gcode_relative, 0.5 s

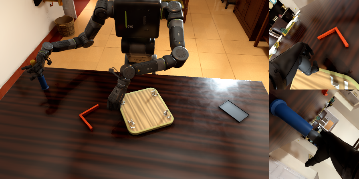R 389 -643 159, 76 -64 -9, 63 76 -13, 96, tips 15 -10 124, 23 103 125, 5 104 126, -13 65 115, -27 78 109. L 541 -77 80, 0 0 -100, -87 50 0, 13, tips 17 -27 106, 17 -67 108, 6 -43 74, -10 -40 66, -21 -39 60. Base. Camera 1301 122 943, -73 -8 -68, -11 99 -1

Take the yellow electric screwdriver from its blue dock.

T1 G91 G1 X0.0 Y0.0 Z0.0 A0.0 B0.0 C0.0 S95.6
T1 M100 (middle) 0.2 0.7 1.0
T1 M100 (ring) 1.1 -5.7 -31.0
T1 M100 (little) 2.7 -14.5 -42.3
T2 G91 G1 X0.0 Y0.0 Z0.0 A0.0 B0.0 C0.0 S12.8
